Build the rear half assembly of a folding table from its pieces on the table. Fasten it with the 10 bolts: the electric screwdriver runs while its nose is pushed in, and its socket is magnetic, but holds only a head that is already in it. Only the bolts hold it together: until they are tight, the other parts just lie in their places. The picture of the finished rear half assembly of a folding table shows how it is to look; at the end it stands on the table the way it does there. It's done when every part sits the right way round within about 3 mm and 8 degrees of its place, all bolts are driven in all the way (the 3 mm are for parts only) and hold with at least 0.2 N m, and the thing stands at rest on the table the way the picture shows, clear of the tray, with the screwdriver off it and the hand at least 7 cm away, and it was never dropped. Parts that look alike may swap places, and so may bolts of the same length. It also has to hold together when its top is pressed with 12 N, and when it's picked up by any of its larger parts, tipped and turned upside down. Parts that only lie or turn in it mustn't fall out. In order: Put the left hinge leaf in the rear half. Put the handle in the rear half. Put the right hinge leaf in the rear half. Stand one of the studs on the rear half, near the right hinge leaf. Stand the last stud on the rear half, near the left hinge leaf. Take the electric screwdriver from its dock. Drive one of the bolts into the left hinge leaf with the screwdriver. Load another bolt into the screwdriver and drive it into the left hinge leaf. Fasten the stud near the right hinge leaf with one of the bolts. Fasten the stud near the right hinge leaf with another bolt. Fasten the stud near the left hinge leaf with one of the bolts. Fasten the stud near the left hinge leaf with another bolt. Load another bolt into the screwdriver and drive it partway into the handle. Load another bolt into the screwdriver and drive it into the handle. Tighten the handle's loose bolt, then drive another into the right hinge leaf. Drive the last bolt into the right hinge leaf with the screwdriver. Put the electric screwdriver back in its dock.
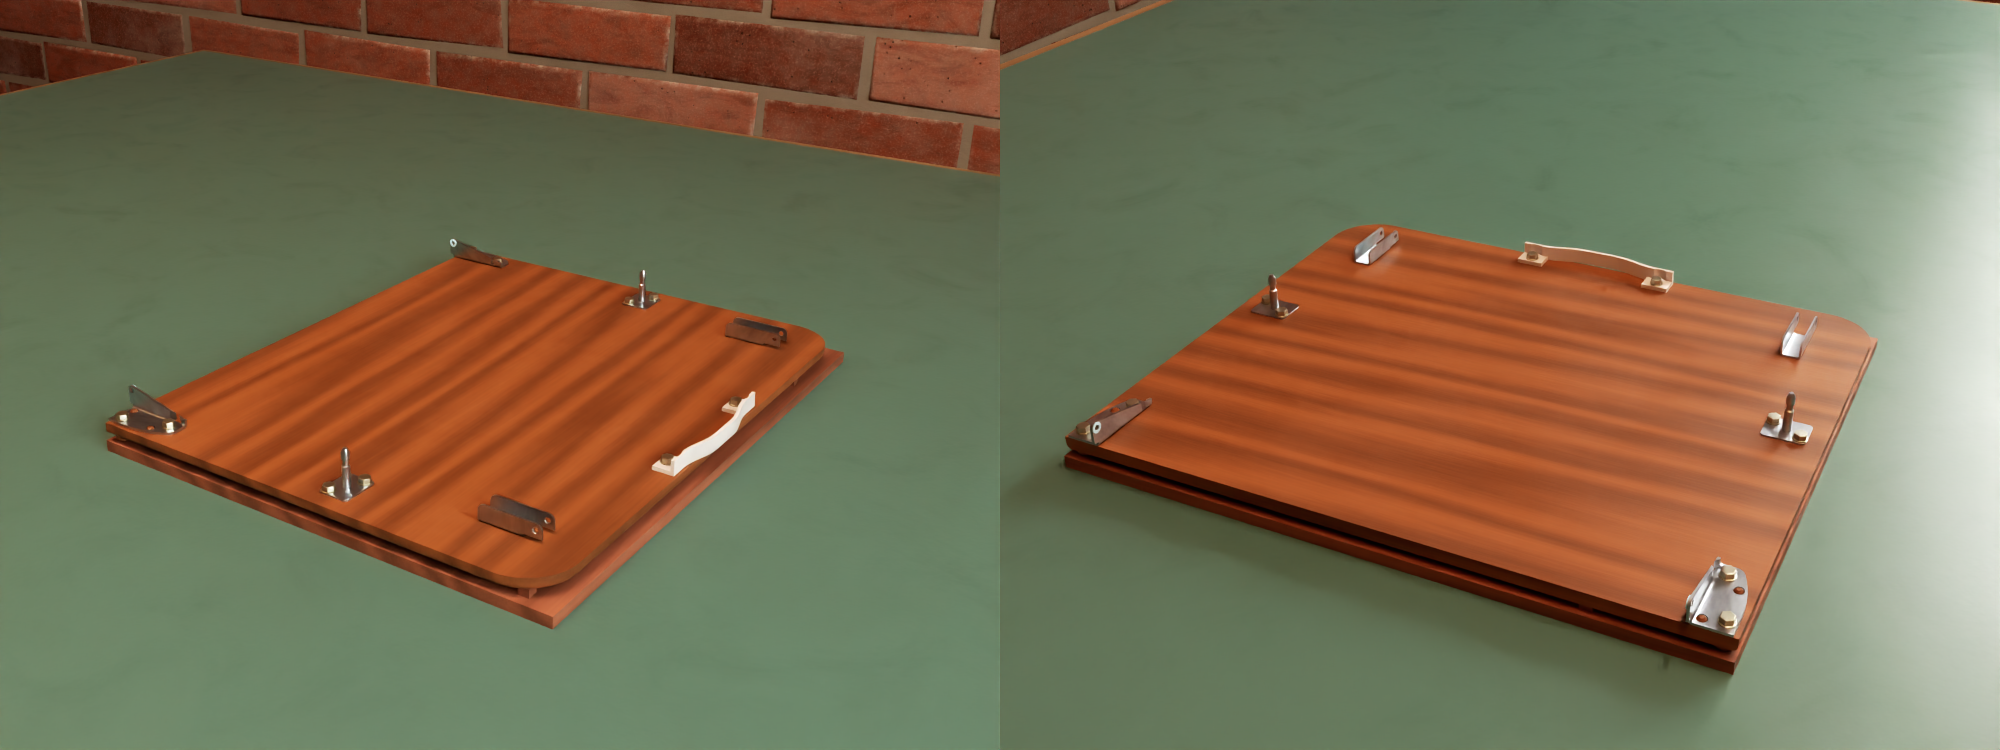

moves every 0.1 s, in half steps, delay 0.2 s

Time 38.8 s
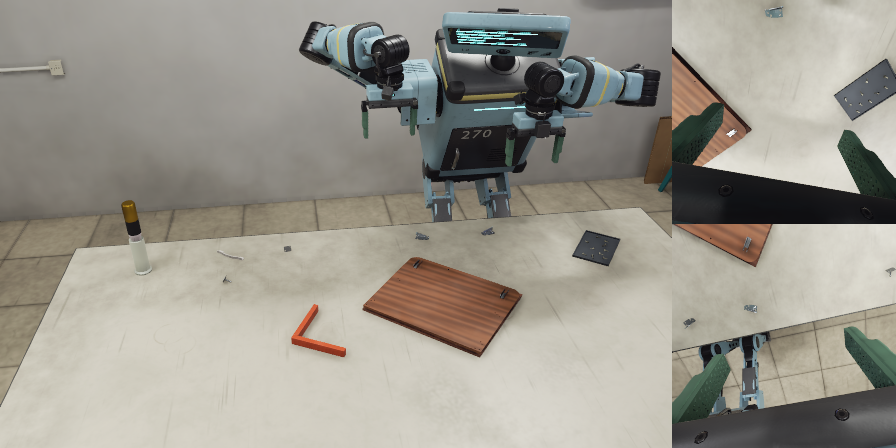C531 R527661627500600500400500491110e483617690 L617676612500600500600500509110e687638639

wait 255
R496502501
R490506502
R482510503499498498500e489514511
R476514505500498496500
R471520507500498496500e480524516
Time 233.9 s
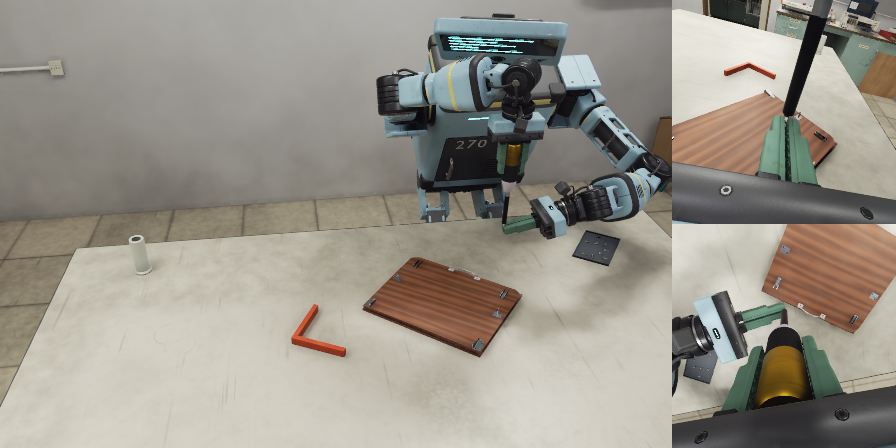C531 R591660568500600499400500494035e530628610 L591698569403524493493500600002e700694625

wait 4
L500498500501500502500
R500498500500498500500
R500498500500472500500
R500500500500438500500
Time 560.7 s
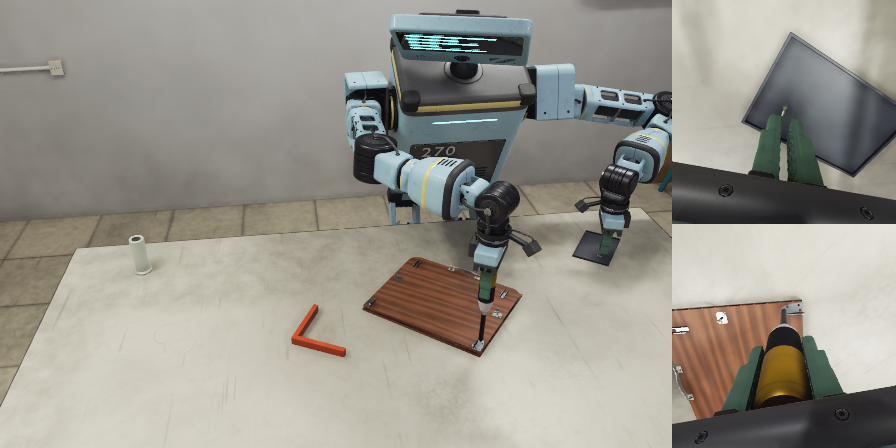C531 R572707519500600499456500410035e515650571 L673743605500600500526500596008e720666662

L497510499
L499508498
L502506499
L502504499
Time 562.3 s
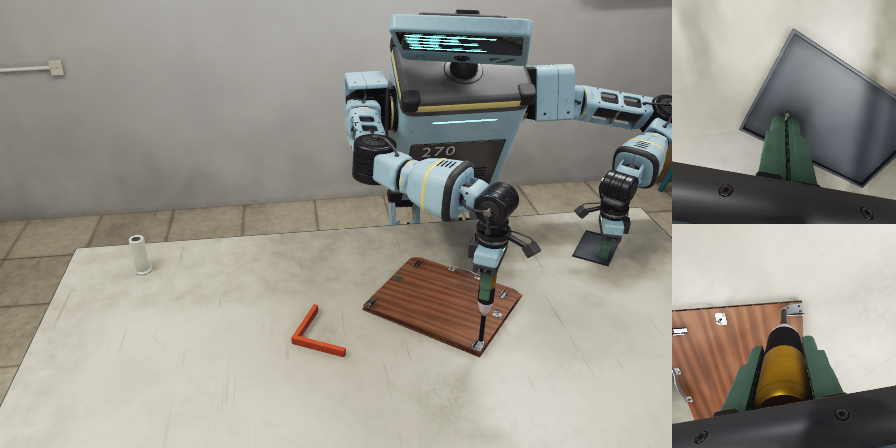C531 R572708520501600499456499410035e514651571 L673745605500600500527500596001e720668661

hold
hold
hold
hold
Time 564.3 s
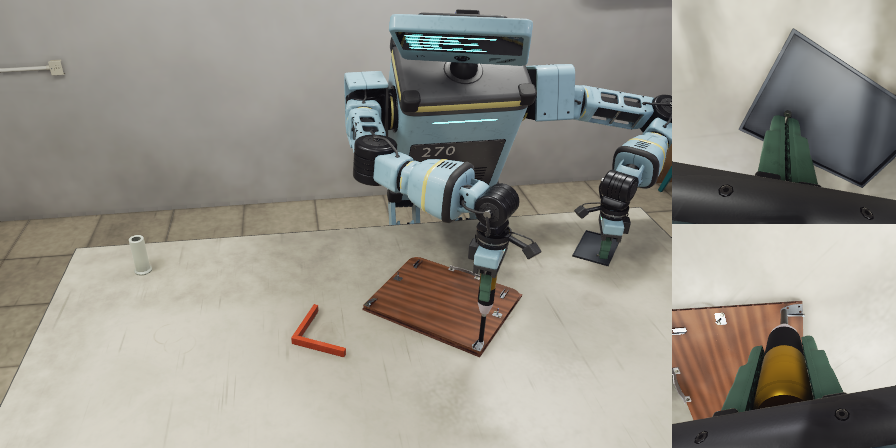C531 R572708519500600499457499410035e514651571 L673745605500600500527500596002e720668661

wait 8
R500502500500496500500
R500496500500492500500
R498494501502488499500
R497494499500486500500
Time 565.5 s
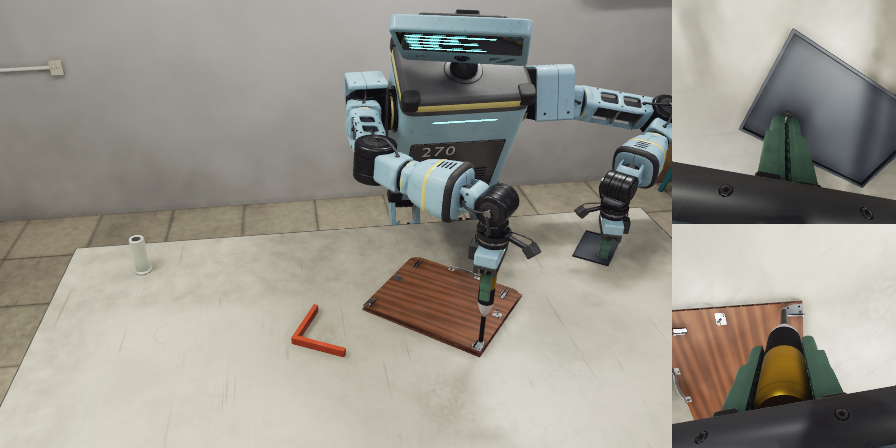C531 R572708519500600499458499409035e514651571 L673745605500600500527500596002e720668661

R498494501500498500500
R500492500501510502500
R502492499500502500500
R502492499500492500500
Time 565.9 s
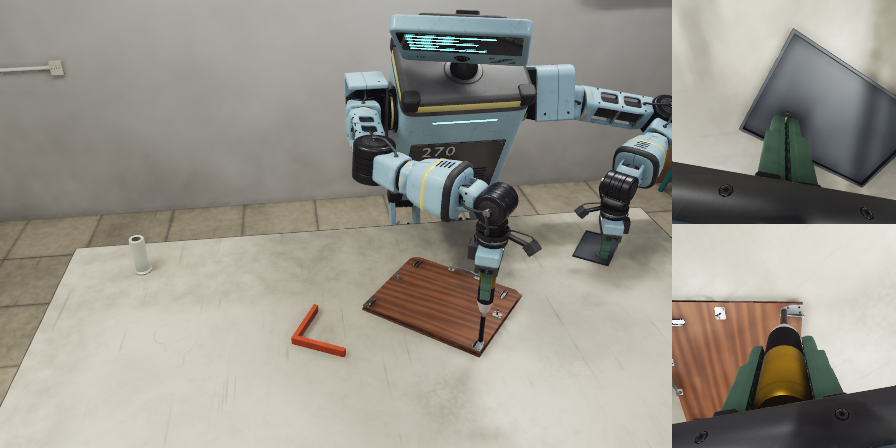C531 R572707519501600499461500408035e514651571 L673745605500600500527500596002e720668661

R500496500500498500500
R501496502500508500500
R501494502
R501492502500500500500
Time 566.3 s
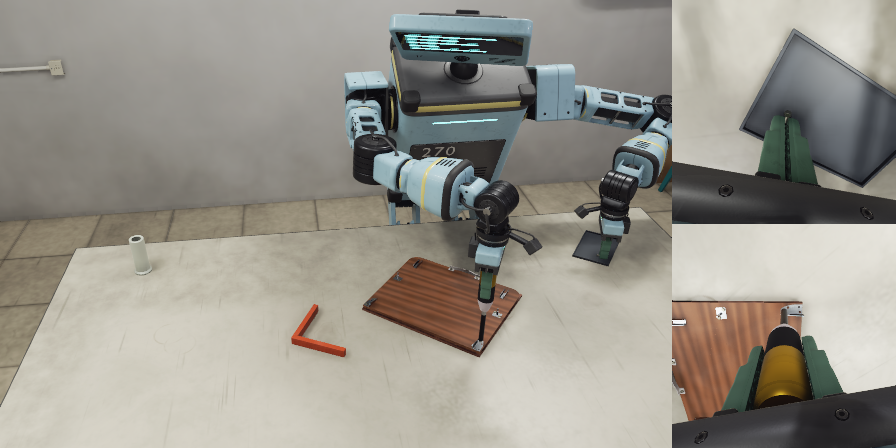C531 R572706519501600499462500408035e514650571 L673745605500600500527500596002e720668661

hold
R500498500500498500500
hold
hold
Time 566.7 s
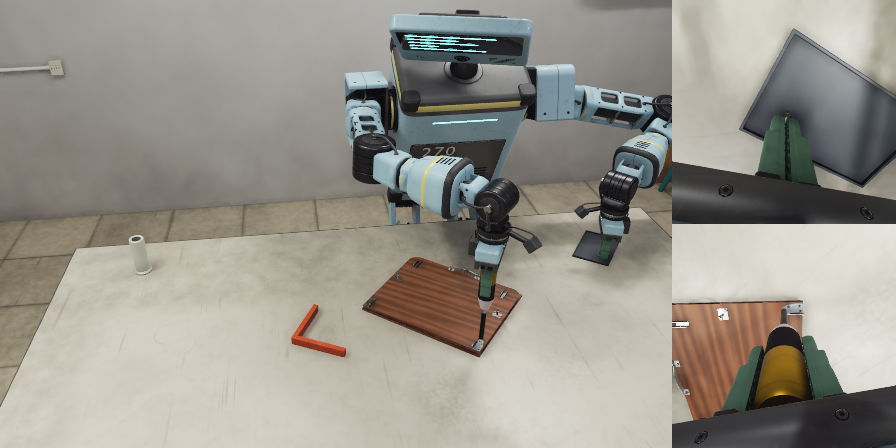C531 R572705520501600499461500408035e514650571 L673745605500600500527500596002e720668661

hold
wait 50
R501494502 L500500500
R503478501 L498484501
R503458503500502500500 L496466500499500503500
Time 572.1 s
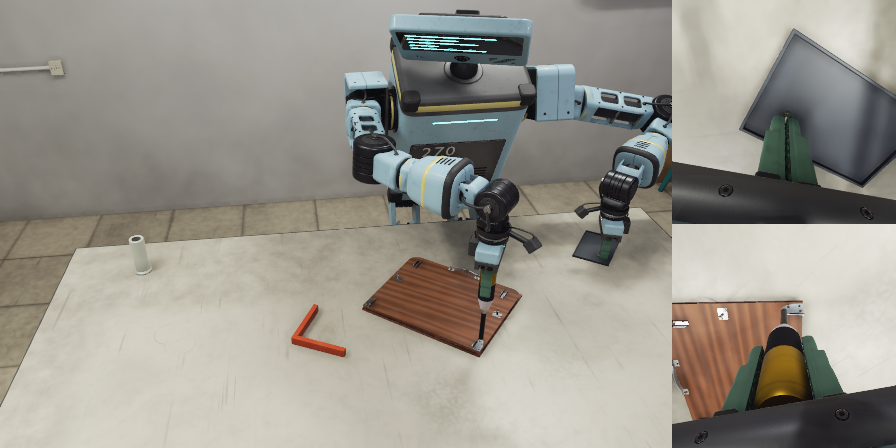C531 R572705520501600499461500408035e514650571 L673745605500600500527500596002e720668661

R506432515500512500500e500460504 L482446487499498509500
R506414526500524500500 L463438471500496517500
R506408538500540500500 L442448456499494526500
R506416554503552501500e479452508 L424466446498492533500
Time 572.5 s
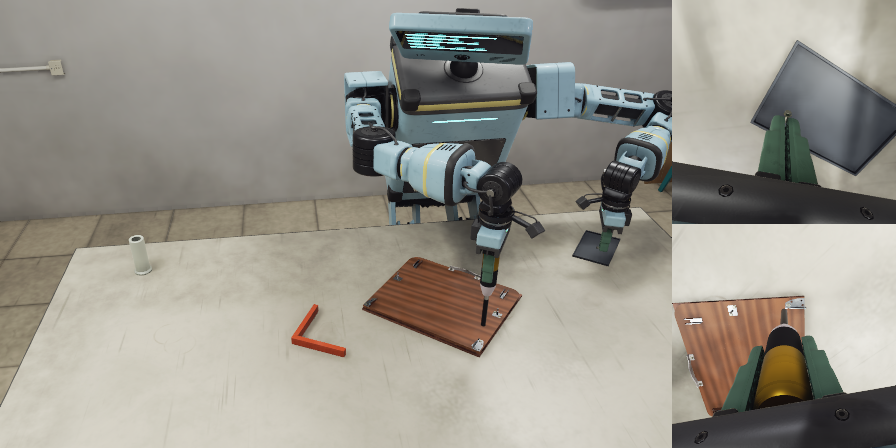C531 R573689524501600499449500414035e513642572 L667734600491600499525503597002e720665661

R505412558500560500500 L413470441499490537500
R504414561500564500500 L409470443500490539500
R507414564502564499500e487446516 L412470444500490539500
R508414565502564499500 L412474448500490539500
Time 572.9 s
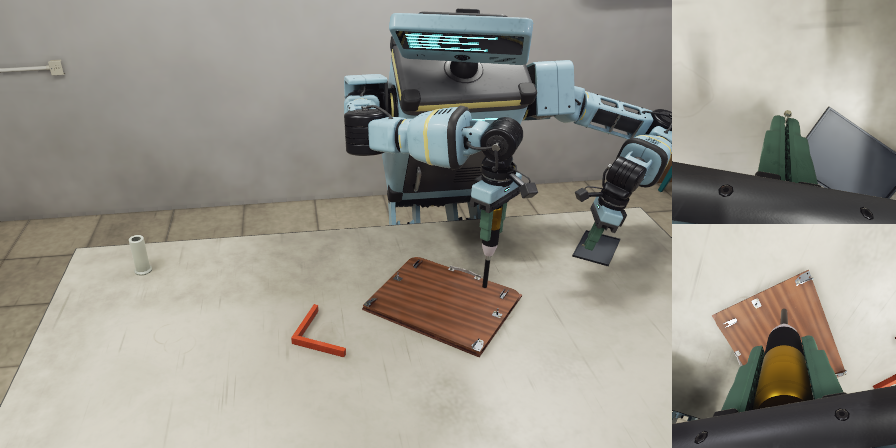C531 R575671536500600499417500445035e509632574 L648727588464593498516509598002e716679651

R507414564500562500500 L410474449499492537500
R505420558500556500500 L407472452501492536500
R502440544502542499500 L407472452504492537500
R503460529502528499500e499470513 L409472453504492537500
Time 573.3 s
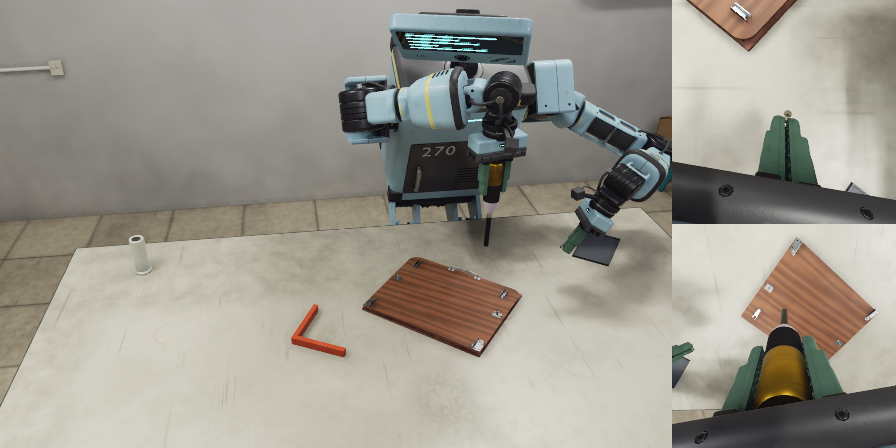C531 R576654549500600499401500485035e507621578 L628721577440580496507511599002e708691641

R502480512500514500500 L413468452501492536500
R501492504 L414464454503492535500
L408466456504494537500
L404466456504494537500
